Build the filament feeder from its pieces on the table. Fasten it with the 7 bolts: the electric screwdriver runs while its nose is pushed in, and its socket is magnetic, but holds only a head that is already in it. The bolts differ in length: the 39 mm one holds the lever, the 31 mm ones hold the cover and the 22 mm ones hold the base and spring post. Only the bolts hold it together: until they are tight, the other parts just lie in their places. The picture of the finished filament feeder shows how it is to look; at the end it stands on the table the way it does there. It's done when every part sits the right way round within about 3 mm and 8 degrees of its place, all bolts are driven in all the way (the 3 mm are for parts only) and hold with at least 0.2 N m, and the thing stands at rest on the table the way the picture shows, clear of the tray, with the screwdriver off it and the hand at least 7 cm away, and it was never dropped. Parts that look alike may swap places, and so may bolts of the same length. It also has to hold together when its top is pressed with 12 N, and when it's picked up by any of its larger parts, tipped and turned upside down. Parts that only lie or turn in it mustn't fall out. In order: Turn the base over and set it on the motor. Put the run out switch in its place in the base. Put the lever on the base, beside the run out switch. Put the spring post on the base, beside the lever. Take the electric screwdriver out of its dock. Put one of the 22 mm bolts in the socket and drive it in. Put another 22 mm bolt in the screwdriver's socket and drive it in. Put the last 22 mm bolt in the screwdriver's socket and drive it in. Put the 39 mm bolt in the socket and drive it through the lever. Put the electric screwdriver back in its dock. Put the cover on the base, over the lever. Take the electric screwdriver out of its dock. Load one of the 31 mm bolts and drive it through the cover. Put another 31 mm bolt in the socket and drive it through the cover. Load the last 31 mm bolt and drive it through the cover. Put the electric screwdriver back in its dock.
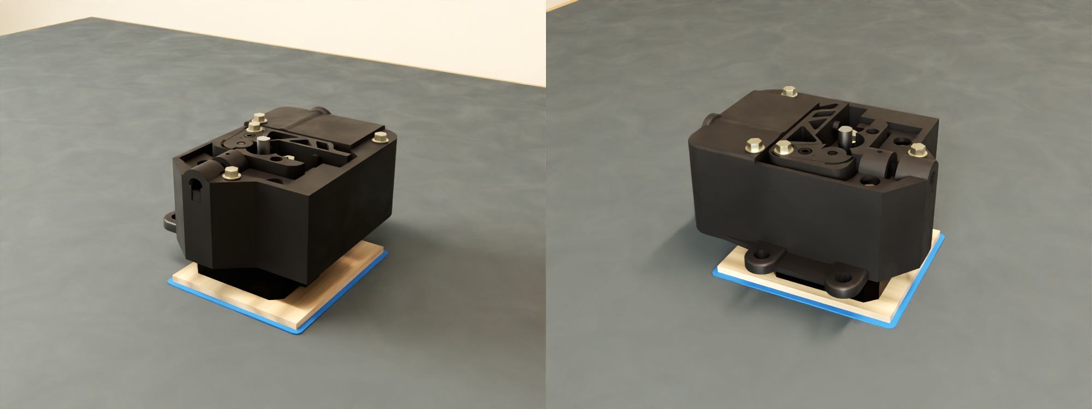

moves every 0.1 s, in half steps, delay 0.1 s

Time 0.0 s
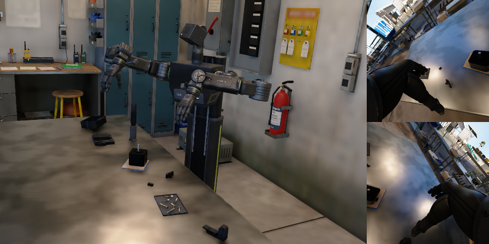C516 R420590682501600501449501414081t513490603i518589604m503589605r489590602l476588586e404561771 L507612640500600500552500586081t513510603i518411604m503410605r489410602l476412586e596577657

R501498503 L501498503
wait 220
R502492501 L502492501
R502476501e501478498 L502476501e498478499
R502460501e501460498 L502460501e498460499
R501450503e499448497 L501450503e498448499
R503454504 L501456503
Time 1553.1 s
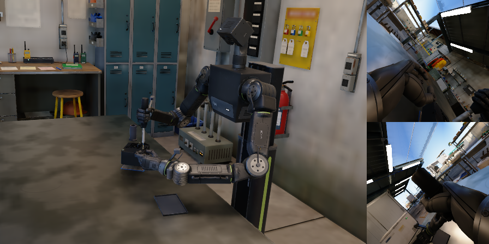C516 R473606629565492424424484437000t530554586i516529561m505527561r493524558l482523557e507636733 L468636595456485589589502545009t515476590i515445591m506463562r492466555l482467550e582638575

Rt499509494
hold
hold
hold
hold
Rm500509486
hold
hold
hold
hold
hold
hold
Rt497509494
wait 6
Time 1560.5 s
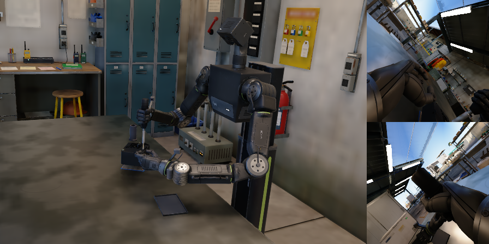C516 R473607629565492424424484437000t531554585i516529561m504527561r493524558l482523557e507637733 L468636595456485589589502545009t515476590i515445591m506463562r492466555l482467550e582638575

R502504501
R501504503
R502506501
R502506501
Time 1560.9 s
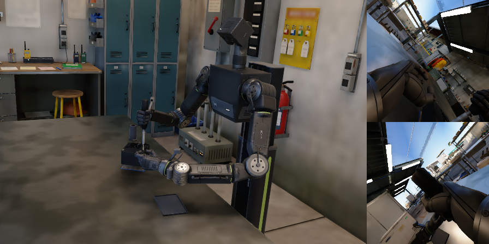C516 R473608629565492424424484437000t531554585i516529561m504527561r493524558l482523557e508637732 L468636595456485589589502545009t515476590i515445591m506463562r492466555l482467550e582638575

R502506501
R501506503
R501508503
R502510501
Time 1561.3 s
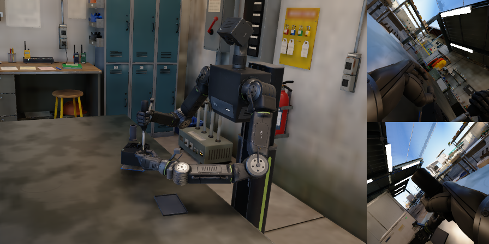C516 R473609629565492424424484437000t531554585i516529561m504527561r493524558l482523557e508638732 L468636595456485589589502545009t515476590i515445591m506463562r492466555l482467550e582638575

R502512501
R502514501m501509486
R502510501
hold
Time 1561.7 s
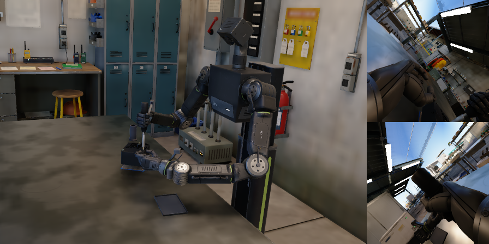C516 R473612629565492424424484437000t531554585i516529561m505527561r493524558l482523557e510638732 L468636595456485589589502545009t515476590i515445591m506463562r492466555l482467550e582638575

Rm500509486
hold
Rl499511480
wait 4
Rt497508495
R502500501
R502506501
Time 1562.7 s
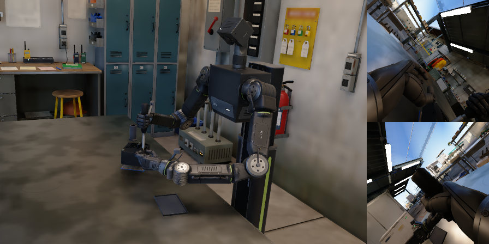C516 R473613629565492424424484437000t530554585i516529561m505527561r493524558l482523557e510639731 L468636595456485589589502545009t515476590i515445591m506463562r492466555l482467550e582638575

R502510501m499509486l500512480
R501512503
R501510503
R502514501
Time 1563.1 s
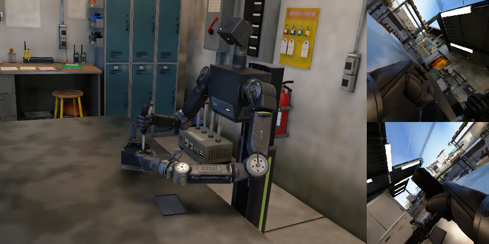C516 R473614629565492424424484437000t530554585i516529561m504527561r493524558l483523557e511639731 L469636595456485589589502545009t515476590i515445591m506463562r492466555l482467550e582638575

hold
R499508502m500509486l499511480
hold
R499506502l498511481
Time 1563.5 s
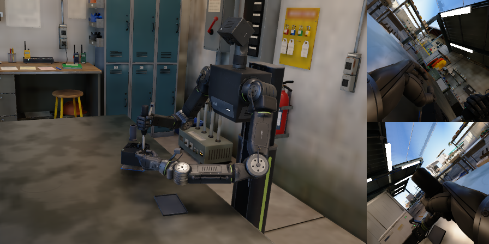C516 R473615629565493424424484437000t530554585i516529561m504527561r493524558l483523557e511639731 L469636595456485589589502545009t515476590i515445591m506463562r492466555l482467550e582638575

R499508502
hold
Rt498508495
hold
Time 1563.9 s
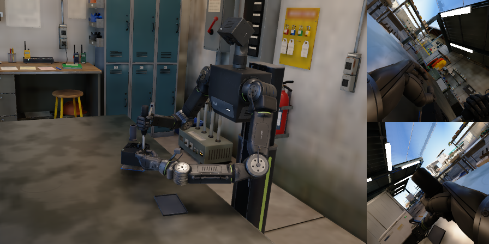C516 R473615629565493424424484437000t530554585i516529561m505527561r493524558l482523557e511639731 L469636595456485589589502545009t515476590i515445591m506463562r492466555l482467550e582638575

R498508504
hold
R499508502
R499508502
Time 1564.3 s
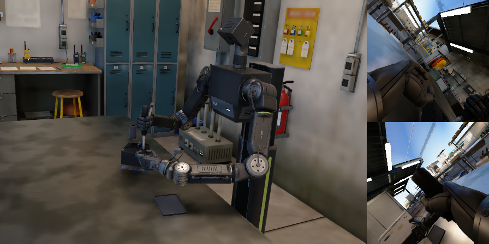C516 R473615629565493424424484437000t530554585i516529561m505527561r493524558l482523557e511639731 L469636595456485589589502545009t515476590i515445591m506463562r492466555l482467550e582638575

hold
R498508504
hold
R498508504
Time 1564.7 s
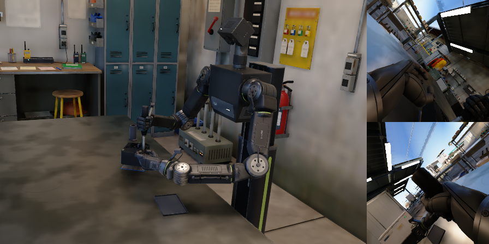C516 R473616629565493424424484437000t530554585i516529561m505527561r493524558l482523557e511639731 L469636595456485589589502545009t515476590i515445591m506463562r492466555l482467550e582638575

hold
R499508502
Rl499511480
R499508502
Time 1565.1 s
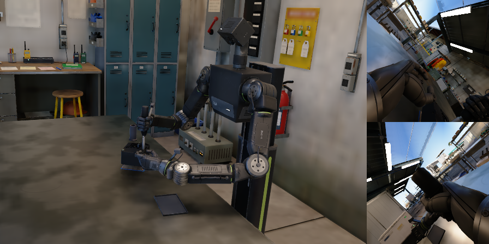C516 R473616629565493424424484437000t530554585i516529561m505527561r493524558l482523557e511639731 L469636595456485589589502545009t515476590i515445591m506463562r492466555l482467550e582638575

R498508504
R498508504
hold
R499508502r498511485
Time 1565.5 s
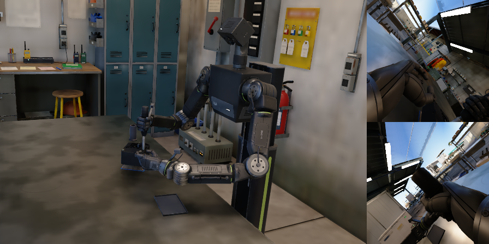C516 R473616629565493424424484437000t530554585i516529561m505527561r493524558l483523557e511639731 L469636595456485589589502545009t515476590i515445591m506463562r492466555l482467550e582638575

hold
R498508504t498508495
R498508504
hold
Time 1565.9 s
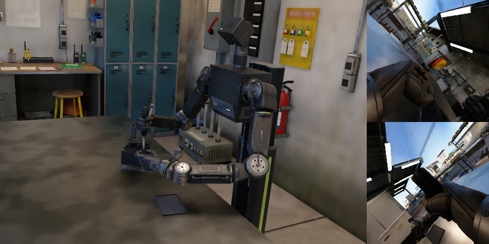C516 R473616629565493424424484437000t530554585i516529561m505527561r492524558l482523557e512640731 L469636595456485589589502545009t515476590i515445591m506463562r492466555l482467550e582638575

R499508502
hold
R498508504
R498510504r499511485
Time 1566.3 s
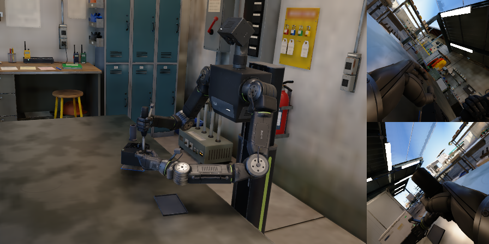C516 R473617629565493425425484436000t531554585i517529561m505527561r492524558l483523557e511640730 L469636595456485589589502545009t515476590i515445591m506463562r492466555l482467550e582638575

hold
hold
R498508504
Ri501509482
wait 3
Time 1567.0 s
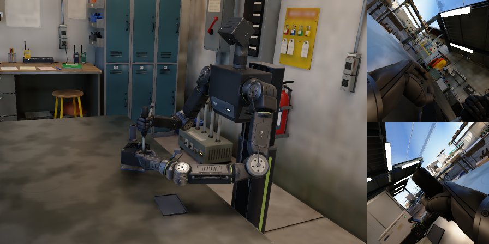C516 R473617629565493424424484437000t531554586i516529561m505527561r493524558l483523557e512640730 L469636595456485589589502545009t515476590i515445591m506463562r492466555l482467550e582638575

hold
hold
R498510504
Re550536442
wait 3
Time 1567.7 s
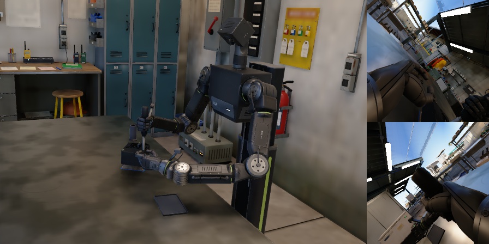C516 R473617629565493424424483437000t531554585i516529561m505527561r493524558l483523557e516643725 L469636595456485589589502545009t515476590i515445591m506463562r492466555l482467550e582638575

R498506504 L499500502
R498496504
R497484505
R498468504
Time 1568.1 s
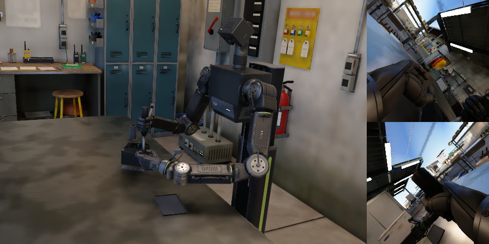C516 R473617629565493424424484437000t531554586i516529561m505527561r493524558l483523557e517644723 L469636595456485589589502545009t515476590i515445591m506463562r492466555l482467550e582638575

R498456504
R500444504
R503450504
R503466504l499511481
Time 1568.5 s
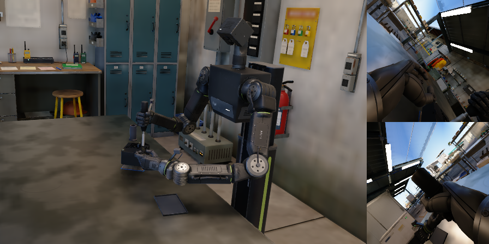C516 R472609629565492424424484437000t531554586i516529561m504527561r493524558l482523557e515643724 L468636595456485589589502545009t515476590i515445591m506463562r492466555l482467550e582638575

hold
hold
hold
Ri502509483
hold
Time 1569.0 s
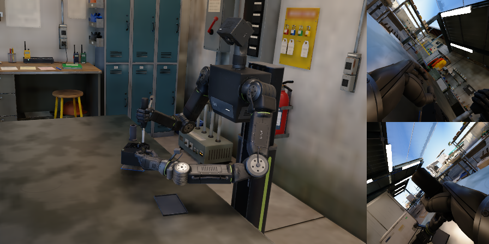C516 R472606629565492424424484437000t531554586i516529561m504527561r493524558l482523557e513642725 L468636595456485589589502545009t515476590i515445591m506463562r492466555l482467550e582638575

hold
hold
hold
hold
Rm501509486
hold
hold
Rm500509486
hold
hold
hold
hold
hold
hold
hold
hold
Rm499509486
hold
hold
hold
hold
hold
Rm500509486
hold
hold
hold
hold
Ri501509483
hold
hold
hold
hold
hold
hold
hold
Rm501509486
hold
hold
hold
Rm500509486
hold
hold
Ri502509483
hold
hold
hold
hold
Rm499509486
hold
hold
hold
hold
hold
Rm500509486
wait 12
Rm501509486
hold
hold
hold
hold
Rm500509486
hold
hold
hold
hold
Rm499509486
hold
hold
hold
hold
hold
hold
Rm500509486
hold
hold
hold
hold
hold
hold
hold
hold
hold
hold
Rm501509486
hold
hold
hold
hold
Rm500509486
hold
hold
hold
hold
Rm499509486
hold
hold
hold
hold
hold
hold
Rm500509486
hold
hold
hold
hold
hold
hold
hold
hold
hold
hold
hold
Rm501509486
hold
hold
hold
hold
Ri501509482m500509486 E496500
E477498
E446494
E412490
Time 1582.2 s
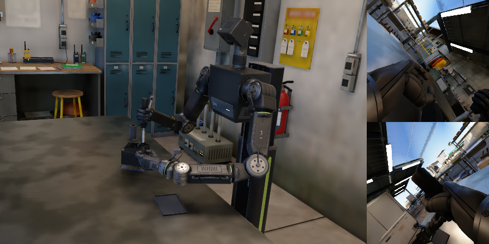C516 R472607629565492424424484437000t531554586i516529561m505527561r493524558l482523557e513642725 L468636595456485589589502545009t515476590i515445591m506463562r492466555l482467550e582638575

E385487
Rm499509486 E372486
E376487
E397489
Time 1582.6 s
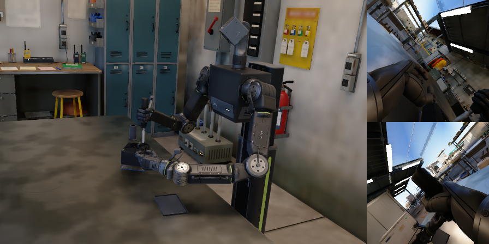C516 R472607629565492424424484437000t531554586i516529561m504527561r493524558l482523557e513642725 L468636595456485589589502545009t515476590i515445591m506463562r492466555l482467550e582638575

E431493
Rl499512482
hold
hold
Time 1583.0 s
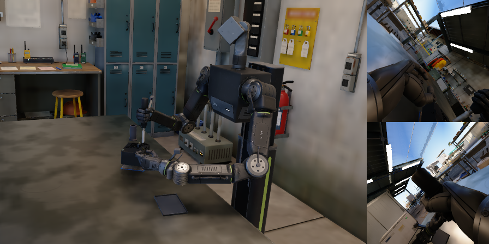C516 R472607629565492424424484437000t530554586i516529561m504527561r493524558l482523557e513642725 L468636595456485589589502545009t515476590i515445591m506463562r492466555l482467550e582638575

Rm500509486
hold
Ri502509483
hold
Rl498511481
Rr499511484
hold
hold
Rm501509486
hold
Rl499511481
hold
hold
Rm500509486
hold
hold
hold
hold
hold
Rm499509486
hold
Rl499511480
hold
hold
hold
hold
hold
Rm500509486
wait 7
Rr498511485l500512480
Rm501509486
hold
hold
Rl499511480
hold
Rm500509486
hold
Rl498511480
Rr499511485
hold
Rm499509486
hold
hold
hold
L507494491494500500500
L511488478485500500500
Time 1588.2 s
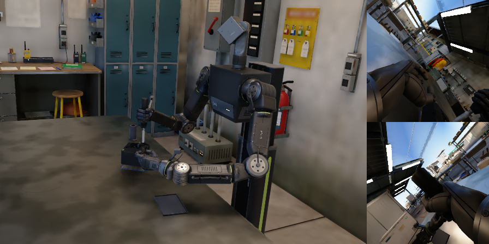C516 R472607629565492424424484437000t531554586i516529561m504527561r493524558l482523557e513642725 L468636595456485589589502545009t515476590i515445591m506463562r492466555l482467550e582638575

Rt497509495 L519480462473498498500
R503498501m500509486l499512480 L525474449464498495500
R497498519501506502500 L530470441455498496500
R488496541501514502500 L531468436454498497500
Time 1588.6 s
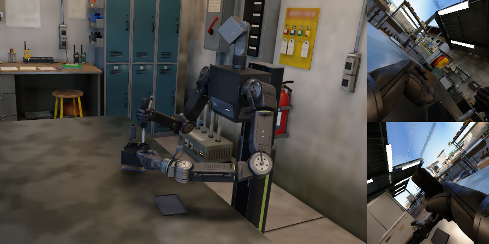C516 R472607629565492424424484437000t530554586i516529561m504527561r493524558l482523557e513642725 L471634589455497589589506545009t515476590i515445591m506463562r492466555l482467550e585634568

R477498572500524500500 L533468437451498496500e531426427
R465498596500532500500 L535470437451498496500
R461500612500536500500 L535470437451498496500
R459500620501538502500t498509494 L533470437451498496500
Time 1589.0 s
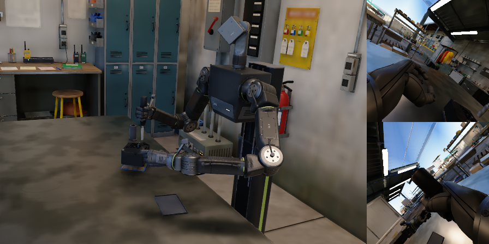C516 R468607639556492417417484446000t530554586i516529561m504527561r493524558l482523557e518642732 L476630579454523586589516543009t515476590i515445591m506463562r492466555l482467550e591622556

R460500621501540502500 L531468438452498498500
R458500622501540502500 L531468438451496496500
R459498624500540500500m501509486 L531470438451496496500
R459498628498540501500 L533470437451498496500e528424467
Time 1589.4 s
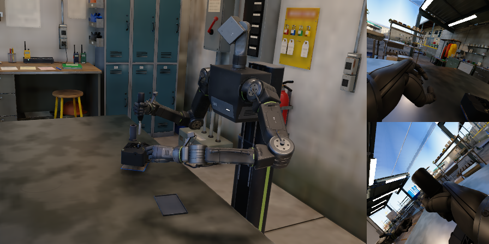C516 R462607656538493408408484463000t530554586i516529561m504527561r493524558l482523557e528640743 L480626569454544577589525539009t515476590i515445591m506463562r492466555l482467550e596610548

R458498627498540501500r499511484 L535472437451498496500
R457496625500542500500 L534470435451498496500
R456496623500542500500 L535470437451498496500
R457498625500542500500 L535468437451498496500
